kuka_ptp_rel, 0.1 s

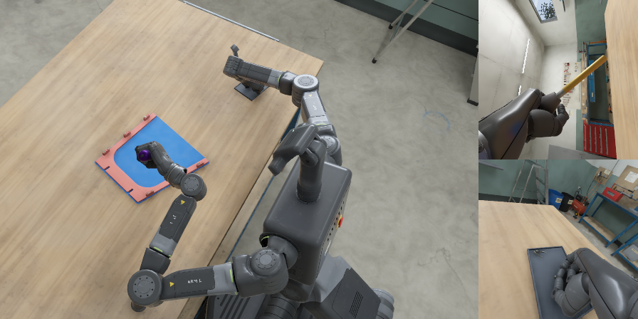R joints 78 61 -80 59 53 -102 147, 457 -647 -4, 11 -21 -97, -82 -57 3, 0, tips 18 41 103, 19 54 105, 6 44 65, -10 42 58, -21 41 52. L joints 80 34 -64 128 0 -80 16, 564 86 297, 87 33 -36, -48 73 -49, 0, tips 36 -63 103, 20 -35 71, 6 -34 71, -9 -30 67, -21 -29 65. Torso joints 192. Base. Camera 4 878 1631, 17 -57 -80, -89 -43 12

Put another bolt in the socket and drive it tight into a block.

R: SET_little({little_x -0.3, little_y 1.0, little_z -0.7})
L: SET_ring({ring_x 0.4, ring_y 0.0, ring_z -1.0})
L: SET_little({little_x -0.8, little_y 0.9, little_z 0.0})
